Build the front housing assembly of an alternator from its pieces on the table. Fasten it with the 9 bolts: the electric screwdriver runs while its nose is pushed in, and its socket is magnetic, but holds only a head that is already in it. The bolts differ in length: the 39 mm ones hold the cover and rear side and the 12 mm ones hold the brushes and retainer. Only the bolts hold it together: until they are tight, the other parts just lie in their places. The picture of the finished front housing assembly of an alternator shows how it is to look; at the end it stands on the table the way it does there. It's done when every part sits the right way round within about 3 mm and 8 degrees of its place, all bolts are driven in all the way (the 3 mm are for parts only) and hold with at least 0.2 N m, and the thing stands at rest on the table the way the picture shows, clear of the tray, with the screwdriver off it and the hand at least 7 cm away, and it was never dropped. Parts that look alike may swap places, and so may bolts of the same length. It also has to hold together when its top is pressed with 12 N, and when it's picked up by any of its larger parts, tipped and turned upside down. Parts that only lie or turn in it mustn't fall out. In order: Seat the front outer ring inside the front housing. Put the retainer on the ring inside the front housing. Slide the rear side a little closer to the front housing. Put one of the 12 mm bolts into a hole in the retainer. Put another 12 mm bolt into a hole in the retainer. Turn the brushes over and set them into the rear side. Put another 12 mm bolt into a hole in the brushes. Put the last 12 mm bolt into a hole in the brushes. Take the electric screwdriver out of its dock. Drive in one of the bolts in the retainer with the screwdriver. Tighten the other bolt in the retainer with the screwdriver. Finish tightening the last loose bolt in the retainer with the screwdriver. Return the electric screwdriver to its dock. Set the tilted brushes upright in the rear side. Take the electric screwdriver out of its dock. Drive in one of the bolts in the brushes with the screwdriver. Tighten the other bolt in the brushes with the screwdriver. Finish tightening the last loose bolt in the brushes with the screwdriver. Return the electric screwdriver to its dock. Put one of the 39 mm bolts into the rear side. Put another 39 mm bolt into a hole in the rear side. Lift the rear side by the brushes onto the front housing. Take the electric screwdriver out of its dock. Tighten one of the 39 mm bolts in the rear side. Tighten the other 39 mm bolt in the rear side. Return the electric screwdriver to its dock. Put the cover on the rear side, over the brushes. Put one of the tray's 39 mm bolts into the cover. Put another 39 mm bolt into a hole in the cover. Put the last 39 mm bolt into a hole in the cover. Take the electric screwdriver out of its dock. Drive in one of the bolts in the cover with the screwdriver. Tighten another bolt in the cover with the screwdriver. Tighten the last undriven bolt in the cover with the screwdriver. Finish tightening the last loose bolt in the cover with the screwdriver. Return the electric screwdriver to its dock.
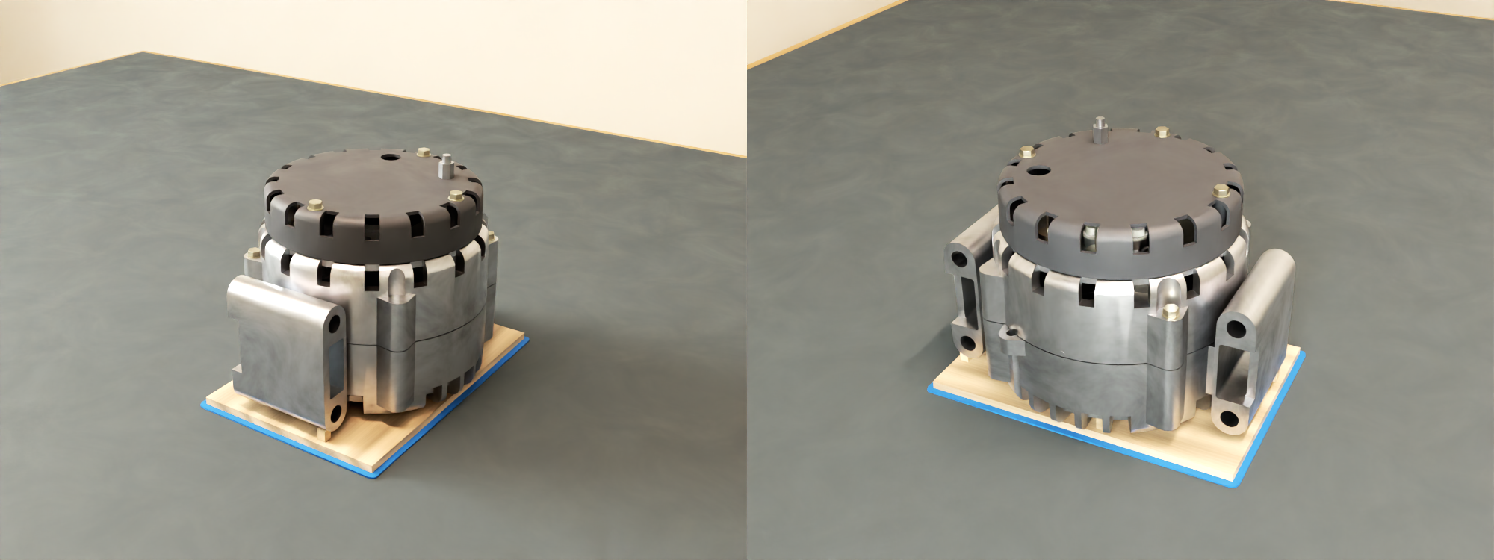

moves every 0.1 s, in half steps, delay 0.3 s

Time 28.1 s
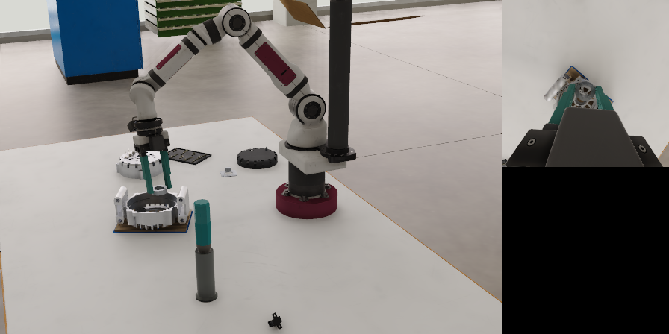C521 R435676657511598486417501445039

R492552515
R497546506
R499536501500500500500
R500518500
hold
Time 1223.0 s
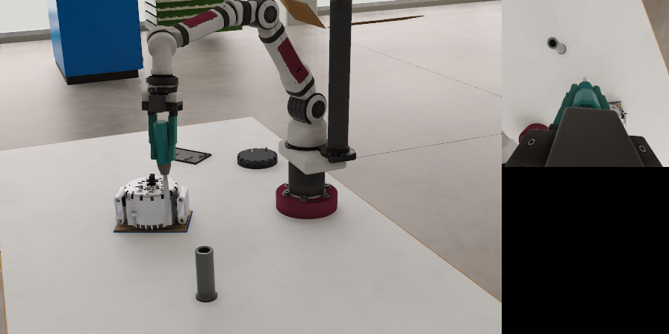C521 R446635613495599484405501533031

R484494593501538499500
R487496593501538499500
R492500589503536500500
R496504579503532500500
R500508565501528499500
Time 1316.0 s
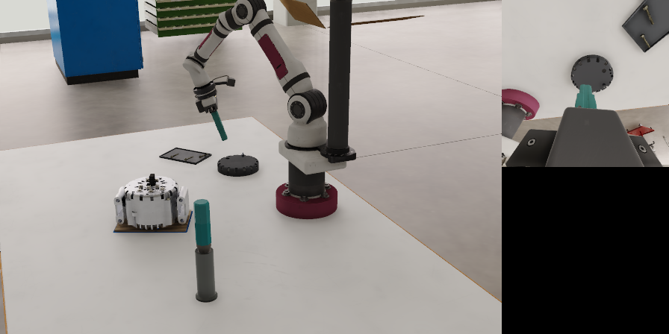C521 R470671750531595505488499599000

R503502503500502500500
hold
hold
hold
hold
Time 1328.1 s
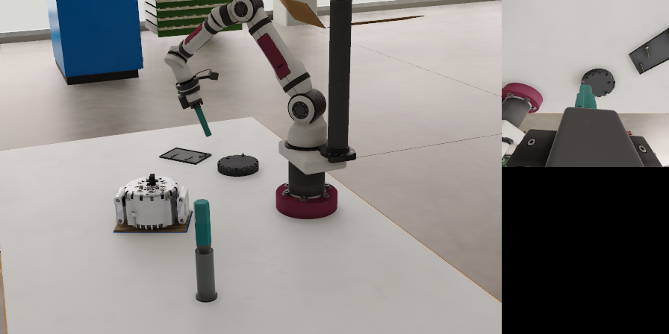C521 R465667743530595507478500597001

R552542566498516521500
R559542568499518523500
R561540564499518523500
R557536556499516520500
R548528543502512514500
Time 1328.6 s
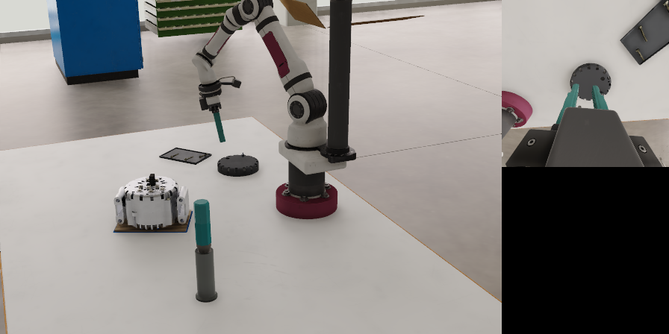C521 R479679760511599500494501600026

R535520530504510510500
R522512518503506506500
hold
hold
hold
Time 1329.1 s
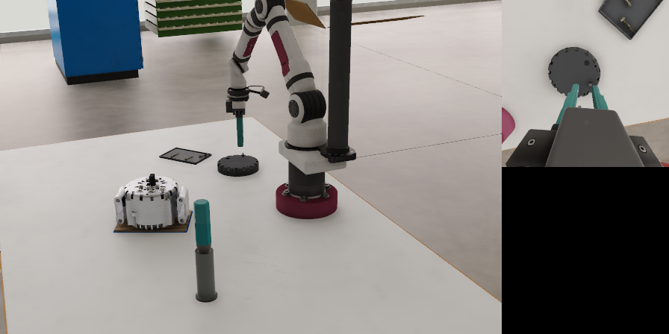C521 R488685769500600500503500600026

hold
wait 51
R500500500500500500493
R501512504500498500500
R504528513499496499500
R504538513
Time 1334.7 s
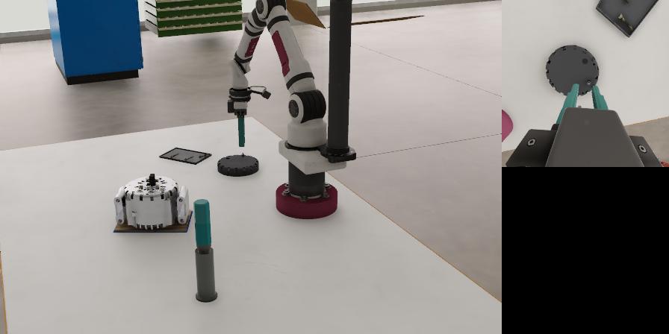C521 R488685769500600500503500600026

R503538506501498499500
R501532501
R500526500
R501516499
hold
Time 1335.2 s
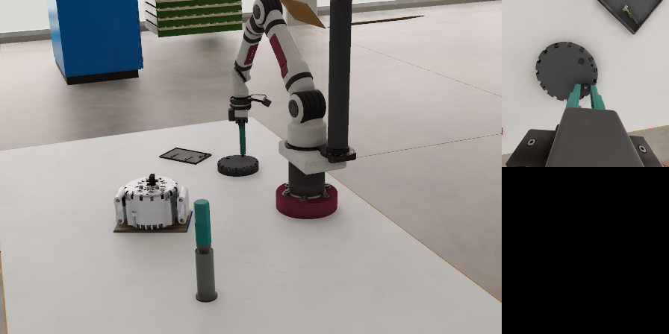C521 R489694771501600500500500600019

hold
R500502500500500500481
hold
hold
hold
hold
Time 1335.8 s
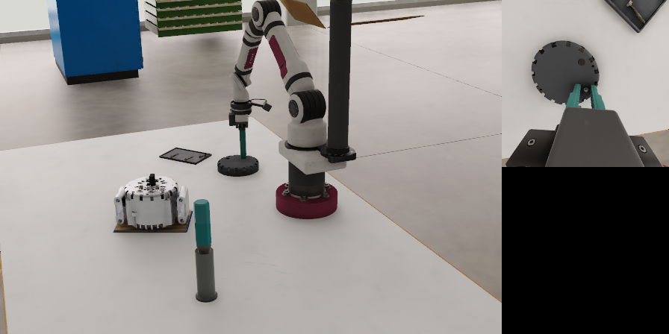C521 R489696771501600500500500600019

R500492500
R499478499
R497472500
R500474500
R501482501
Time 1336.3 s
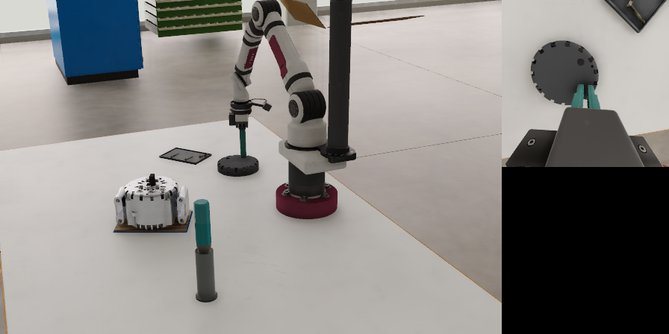C521 R489694771501600500500500600007

R500492500
hold
hold
hold
hold
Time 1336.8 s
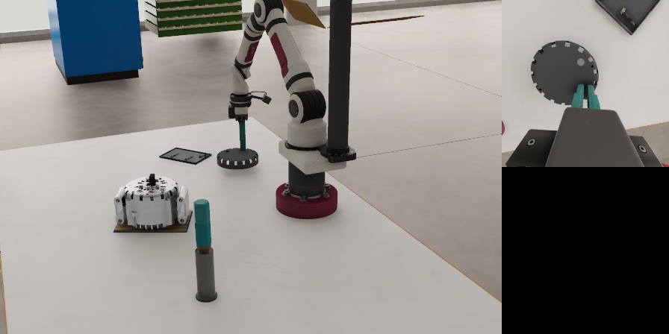C521 R489689771501600500500500600007

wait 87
R491496490500496500500
R477490475500492500500
R468486464500488500500
R462482456499486501500
R459478448499484501500
R456476448499482501500
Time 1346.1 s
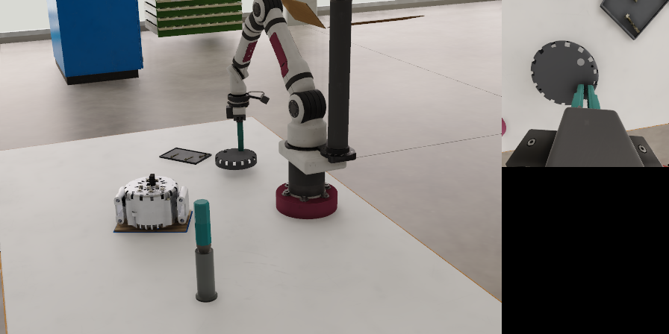C521 R486688768501600501496499600007

R456474446499482501500
R457472444499480501500
R459470443499480501500
R460468444497482500500
R463466444496482501500
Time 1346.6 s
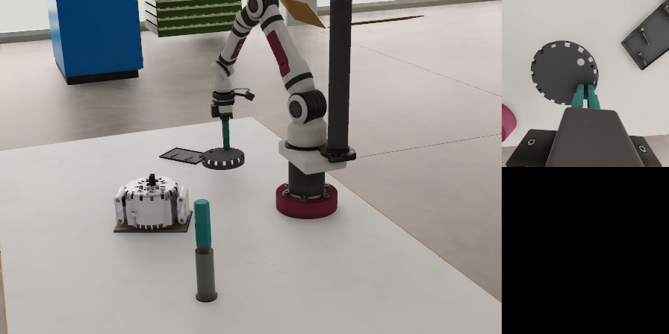C521 R474682754501600502480499598007

R463464444496480501500
R464462443499480501500
R466462442499480501500
R463464444497482500500
R459462446497482500500
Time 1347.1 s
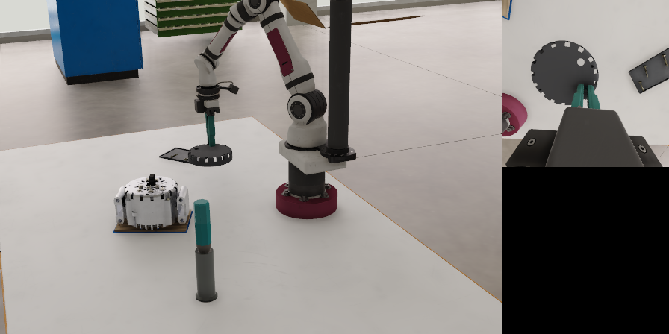C521 R464673739501600501462499593007

R457462447499482501500
R457464447499482501500
R457462447497482500500
R459462448497482500500
R459464448499482501500
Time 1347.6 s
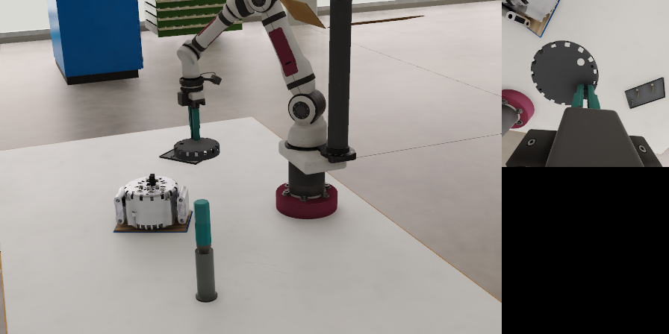C521 R453662724501600502447499585007

R457466447499484501500
R459470443499484501500
R459474437499482501500
R461484433497482500500
R461496433497482500500
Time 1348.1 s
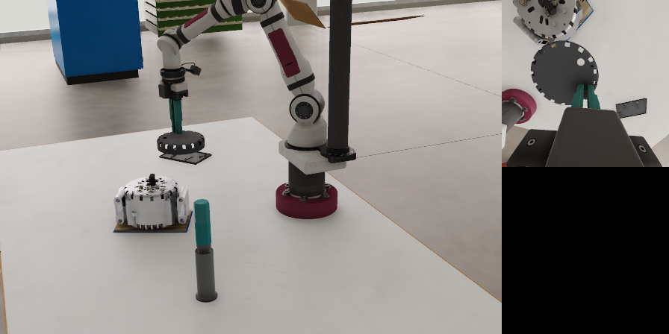C521 R441652708501600502433499574007

R462508434497484503500
R463518436497484503500
R468526438499484501500
R470532441499486501500
R476532449499490501500
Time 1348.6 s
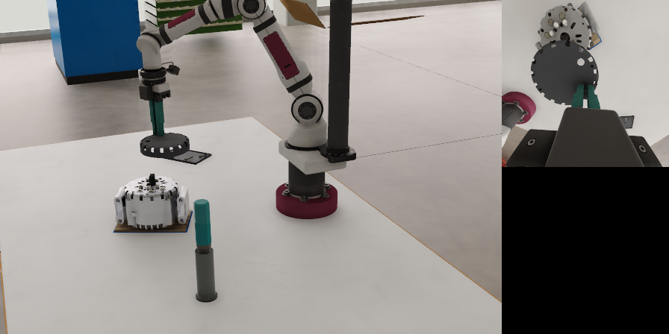C521 R432651692500600501423499563007

R481530458499492501500
R486526470499492501500
R492522480
R496514490
hold
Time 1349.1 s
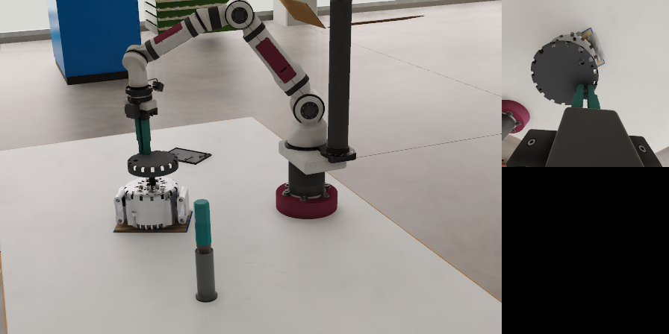C521 R425659678500600502416499555007

hold
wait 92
R499500501
R497504503499498499500
R497508506
R498510504
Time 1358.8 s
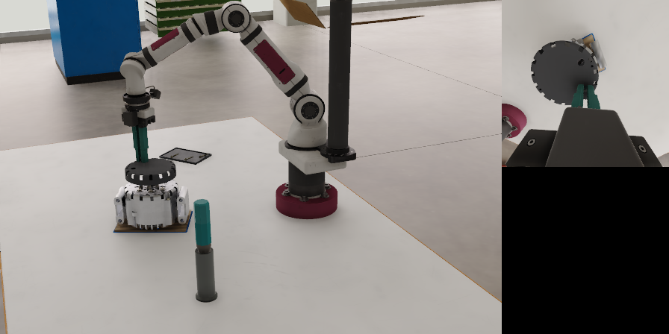C521 R424662677500600501416499554007

R499510501
R500510500
R500510500
R500510500
R500510500
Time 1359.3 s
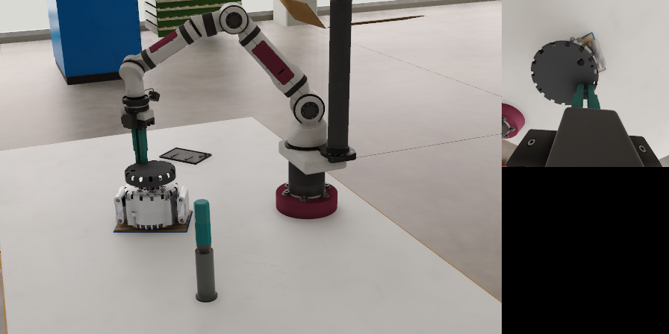C521 R424664677500600501415500553007

R500510500
R500508500
R500508500
R500510500
R501510501
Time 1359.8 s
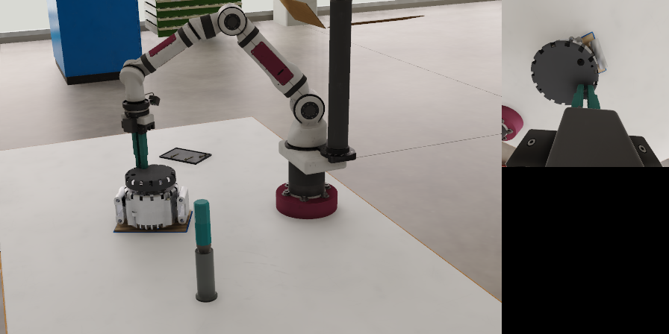C521 R424667677501600501415500553007

R501508501
R500500500
hold
hold
hold
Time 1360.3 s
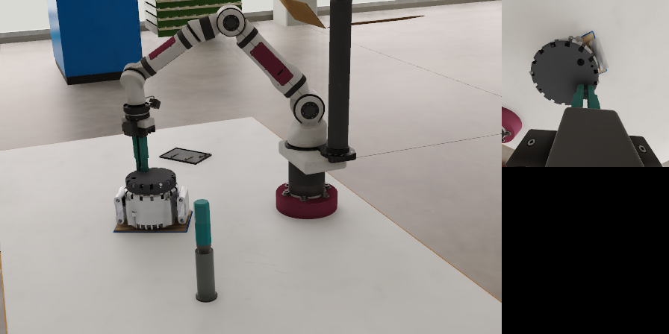C521 R424669677500600501415500553007

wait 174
R500498500
R499496501
R500496500
R499498496
hold
R500500497
R501502499
R500504500
R500506500
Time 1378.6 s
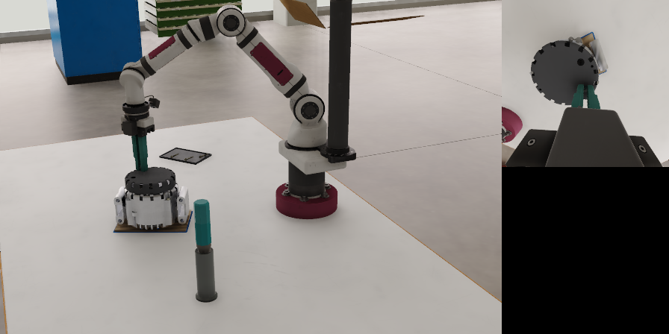C521 R423668677500600501415500553007

R500506500
R500500500
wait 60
R500500500500500500514
R500500500500500500513
hold
hold
hold
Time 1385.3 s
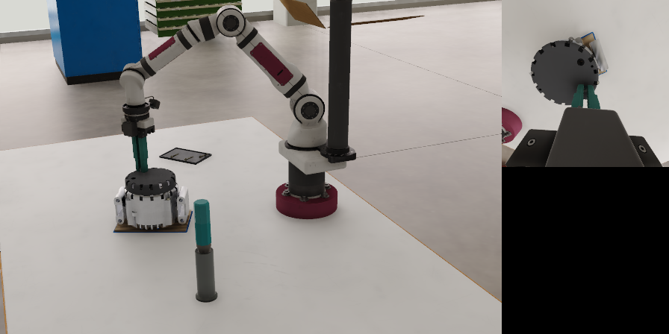C521 R423669677500600501415500553012

R500490500
R500480500
R500470500
R500466500
R500470500
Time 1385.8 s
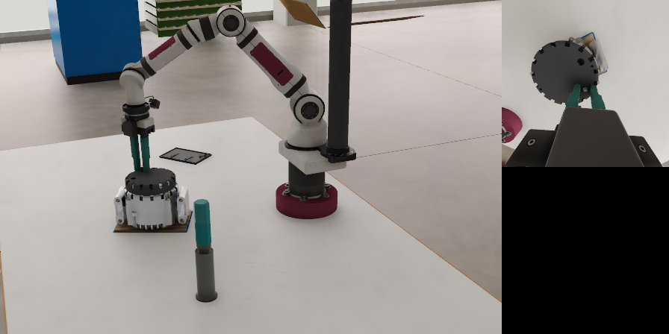C521 R424667677500600501415500553020

R501476499
R501486499
hold
R500500500
hold
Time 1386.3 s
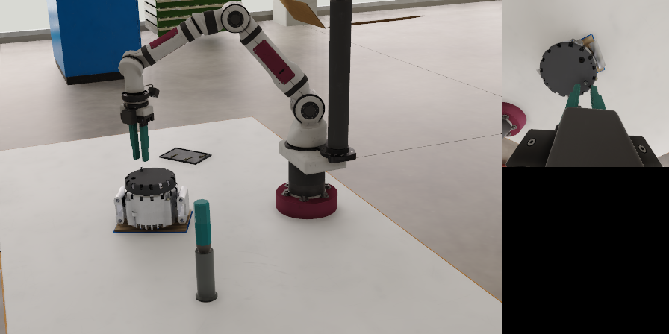C521 R424660677500600501415500553020

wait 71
R498500504500500500506
R492496521506500497500
R482496543512500492500
R476500568517498490500
R475508585522498488500
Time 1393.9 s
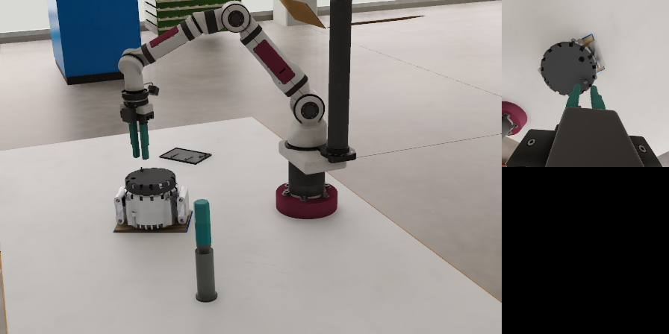C521 R423659679501600502415500553024

R476516595525498488500
R476522598526496487500
R480528600526496487500
R485532600526498487500
R491534600525498488500
